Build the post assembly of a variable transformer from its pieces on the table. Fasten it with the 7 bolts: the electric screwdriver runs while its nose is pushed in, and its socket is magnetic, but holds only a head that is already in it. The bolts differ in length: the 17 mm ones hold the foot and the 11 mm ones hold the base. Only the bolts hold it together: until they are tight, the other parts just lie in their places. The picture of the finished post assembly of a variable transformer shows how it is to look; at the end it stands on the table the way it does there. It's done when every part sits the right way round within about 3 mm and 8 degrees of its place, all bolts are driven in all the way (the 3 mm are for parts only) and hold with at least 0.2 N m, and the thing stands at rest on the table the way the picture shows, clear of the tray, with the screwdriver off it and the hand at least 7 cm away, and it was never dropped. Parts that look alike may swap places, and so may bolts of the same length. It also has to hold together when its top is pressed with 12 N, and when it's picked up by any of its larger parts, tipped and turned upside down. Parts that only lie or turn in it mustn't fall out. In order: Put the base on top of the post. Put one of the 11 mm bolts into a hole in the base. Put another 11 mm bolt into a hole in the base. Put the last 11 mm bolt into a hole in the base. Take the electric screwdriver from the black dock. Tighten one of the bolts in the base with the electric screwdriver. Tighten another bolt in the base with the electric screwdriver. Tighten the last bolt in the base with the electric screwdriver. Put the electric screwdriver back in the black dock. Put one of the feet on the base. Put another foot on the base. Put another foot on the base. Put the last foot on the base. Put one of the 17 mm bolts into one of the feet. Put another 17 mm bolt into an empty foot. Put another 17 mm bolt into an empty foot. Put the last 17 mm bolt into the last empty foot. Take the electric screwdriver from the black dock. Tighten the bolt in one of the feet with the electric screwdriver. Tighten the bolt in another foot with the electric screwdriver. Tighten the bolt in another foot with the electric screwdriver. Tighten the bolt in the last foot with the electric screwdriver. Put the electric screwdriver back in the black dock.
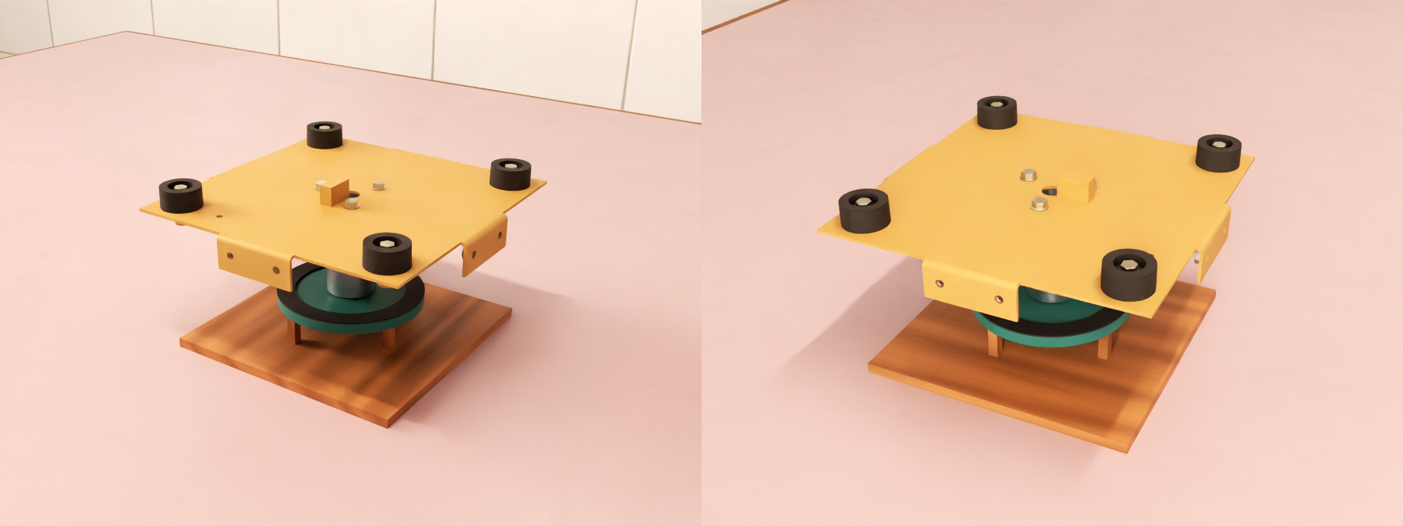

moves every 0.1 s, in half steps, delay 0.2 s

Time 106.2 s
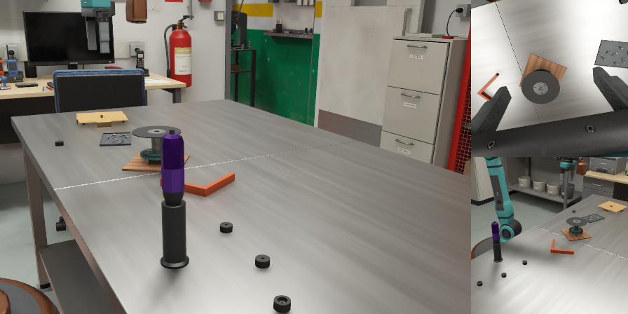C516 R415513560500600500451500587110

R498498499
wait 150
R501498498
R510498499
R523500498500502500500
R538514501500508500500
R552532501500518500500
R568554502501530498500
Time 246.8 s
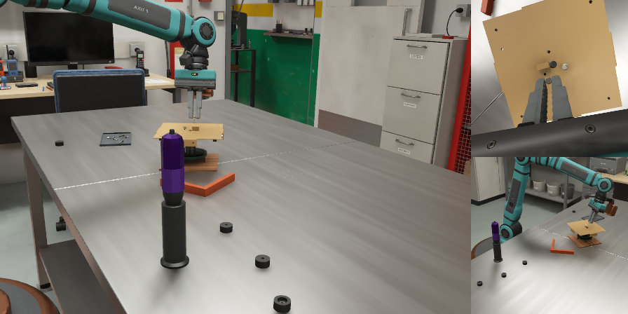C516 R476559570498595468400500506008

hold
hold
hold
hold
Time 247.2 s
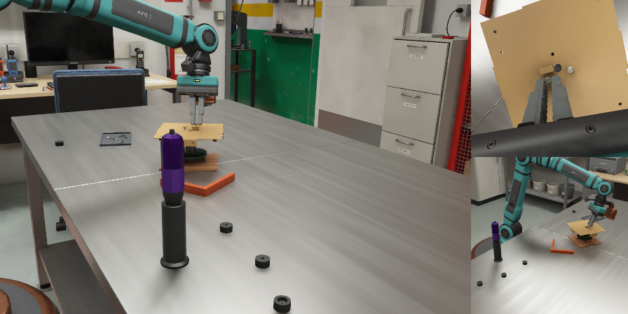C516 R477562569498594467400500507008

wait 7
R500500500
R501502498
hold
hold
hold
R498498499
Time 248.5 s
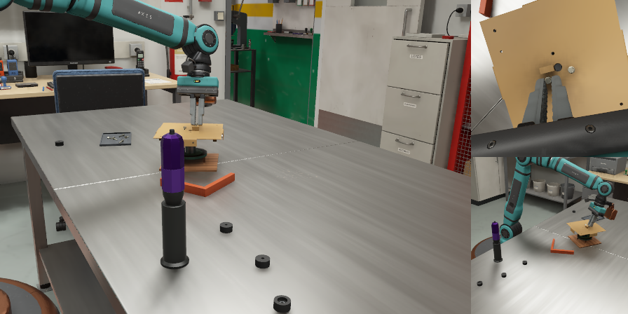C516 R477563569498594467400500507008

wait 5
R498500499
R498502499
hold
R498502499
R499502497
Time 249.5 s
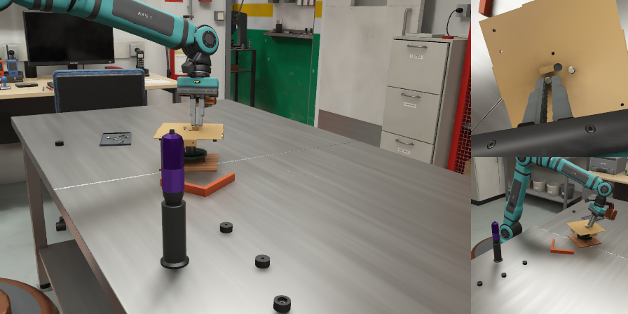C516 R477563569498594467400500507008

hold
hold
hold
hold
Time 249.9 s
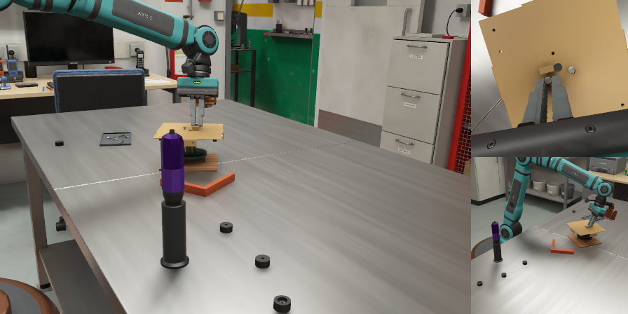C516 R477563569498594467400500507008

hold
hold
hold
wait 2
R499500497
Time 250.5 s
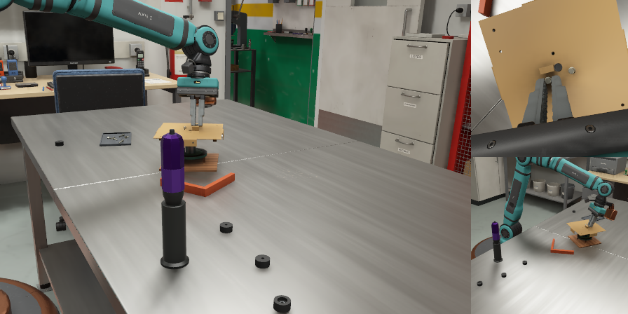C516 R477563569498594467400500507008

R499498497
hold
R498500499
R498500499
R498500499
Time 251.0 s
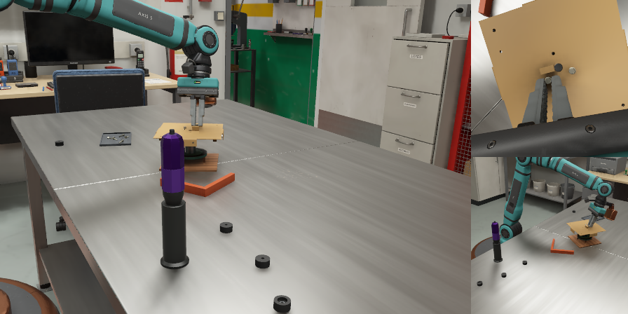C516 R477563569498594467400500507008

R498502499
hold
hold
hold
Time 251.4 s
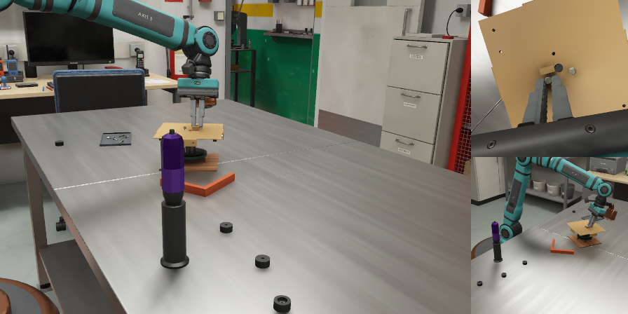C516 R477564569498594467400500507008

hold
hold
hold
hold
hold
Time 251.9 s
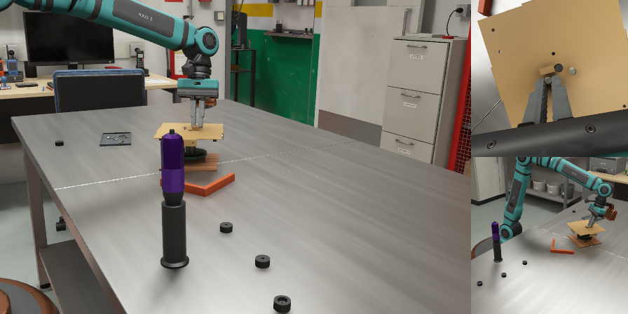C516 R477564569498594467400500507008

R498498499500500500514
R498498499500500500505
hold
hold
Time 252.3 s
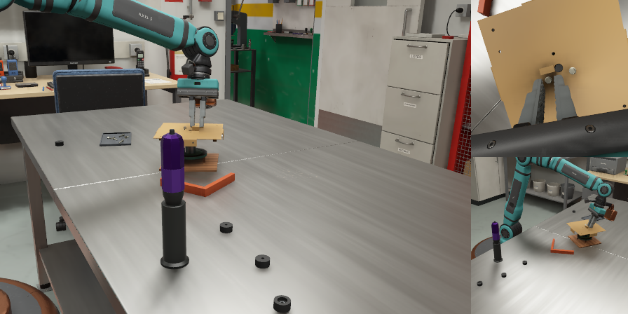C516 R477564569498594466400500507022

hold
hold
hold
hold
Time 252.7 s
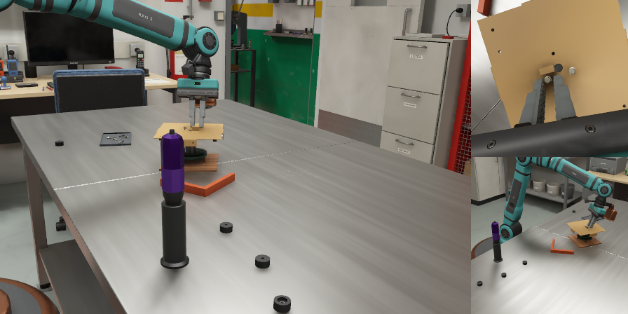C516 R477564569498594466400500507013

hold
hold
hold
hold
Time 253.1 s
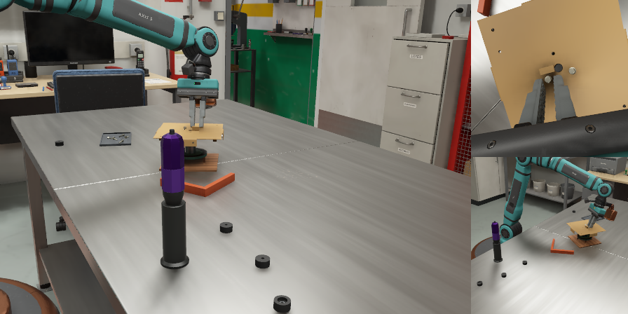C516 R477564569498594466400500507013

hold
hold
hold
hold
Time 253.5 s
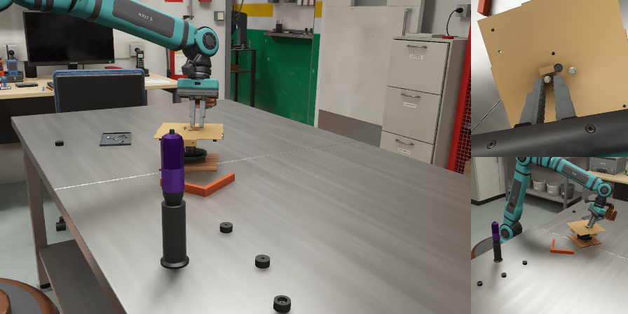C516 R477564569498594466400500507013

hold
hold
hold
hold
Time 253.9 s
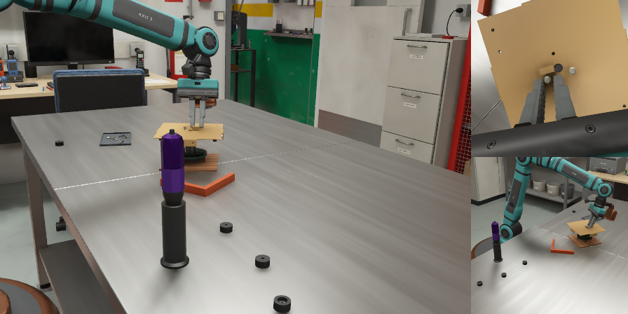C516 R477564569498594466400500507013

R498492499
R498482499
R496470499
R492458502503502499500
R484454509506506499500
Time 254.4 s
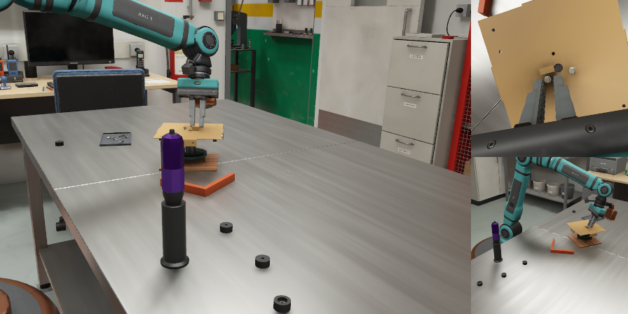C516 R477564569498594466400500507013

R472456520510514499500
R457468531516522498500
R445482542521530497500
R433496549527534496500
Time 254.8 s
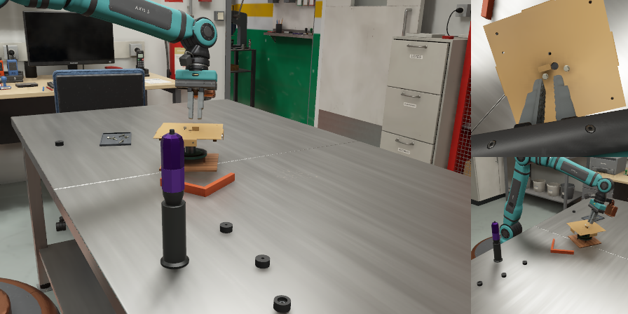C516 R475558570498595469400501509013

R427504552529538493500
R423510554530540491500
R422514556531542490500
R423514557532542488500
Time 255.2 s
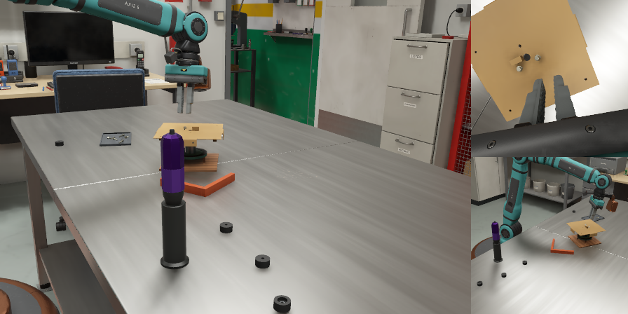C516 R466556577495598480403501525013

R423514557531542487500
R423512557530540484500
R422514556528540483500
R420516557528540480500
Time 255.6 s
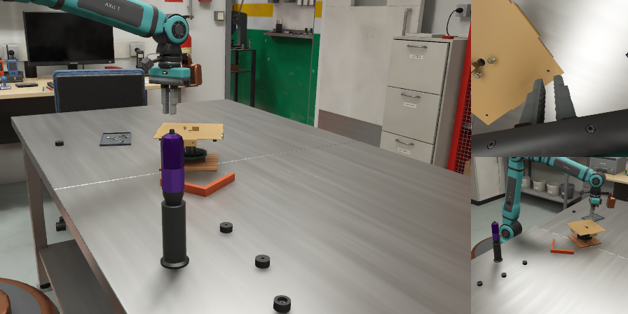C516 R455559586499600497411501546013

R420516557528542480500
R420516557526542479500
R422516556524542478500
R420516555523540477500
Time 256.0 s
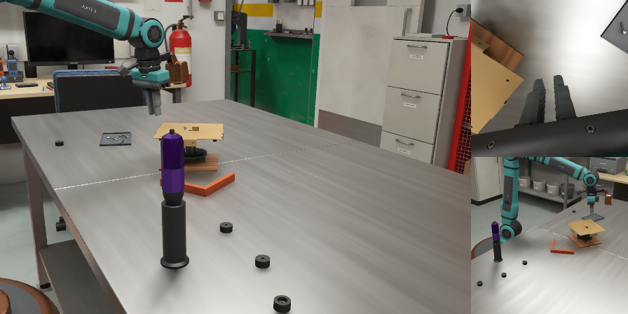C516 R443561594509599510423501564013

R421516553521540476500
R421514553520540475500
R421512553521540473500
R422514556519540472500
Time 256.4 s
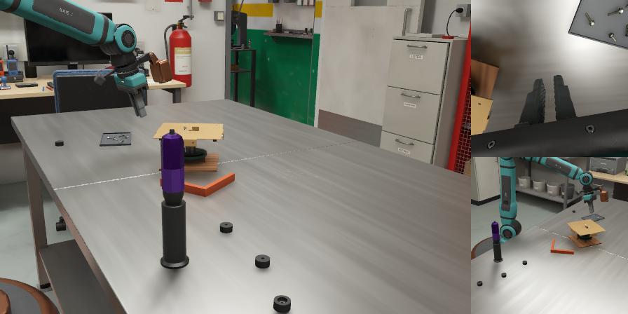C516 R431564603524595518439501579013

R423514554517540471500
R425516554515540471500
R428518550514540468500
R433526546512536465500
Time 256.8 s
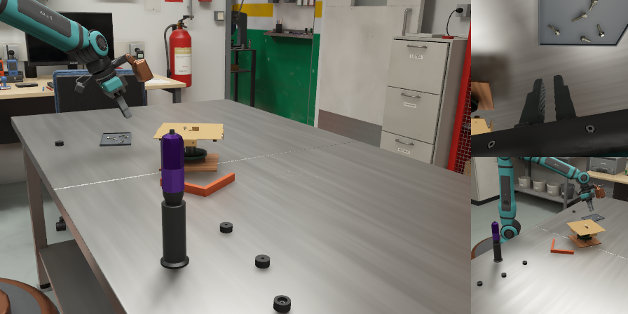C516 R420566611542589519457501590013

R440534539511532462500
R452540533511528459500
R463544523510522456500
R470544516509518458500
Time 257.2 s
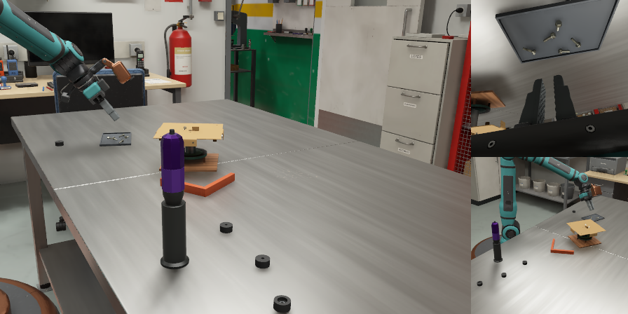C516 R409570619560579514476501597013

R476540510508514462500
R481538507506510470500
R488534504503506481500
R493528500501504488500
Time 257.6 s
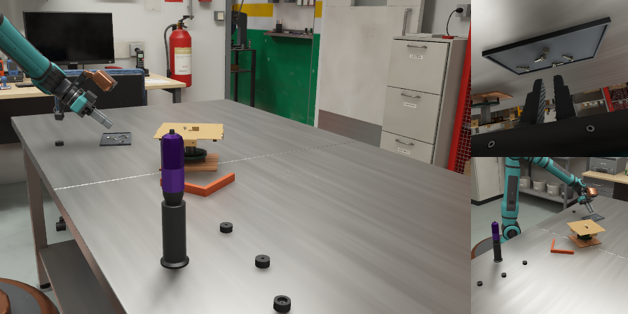C516 R404577622577563510487500599013

hold
R498508499
hold
hold
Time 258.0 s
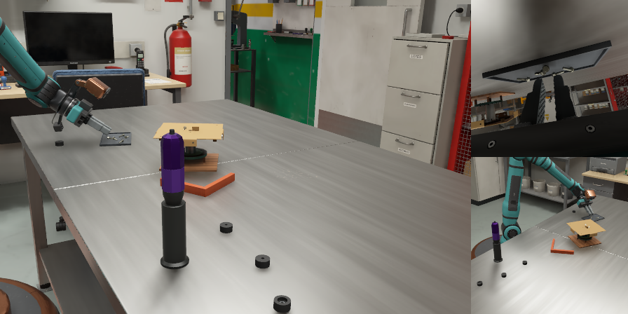C516 R403582623582556508490500599013

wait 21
R499500497
R499506497
R499510497
R499512497
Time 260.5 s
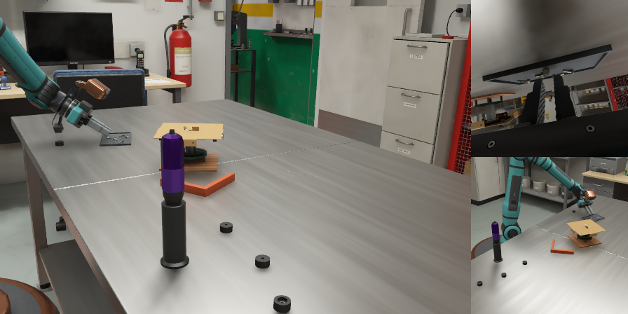C516 R403583623582556508490500600013

R499510497
R499508497
R499506497
R499506497
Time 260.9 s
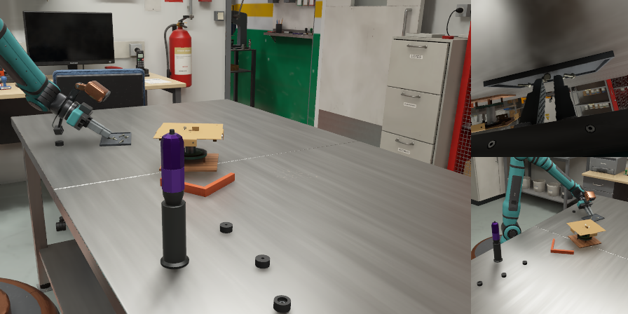C516 R403585623582556508490500600013

R499504497
hold
R499498497
hold
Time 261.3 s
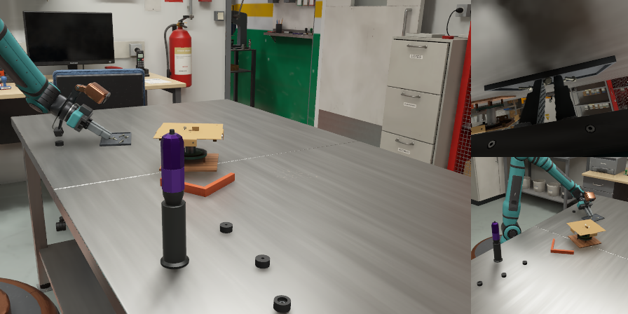C516 R403586623582556508490500600013

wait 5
R501498498500500500487
hold
hold
hold
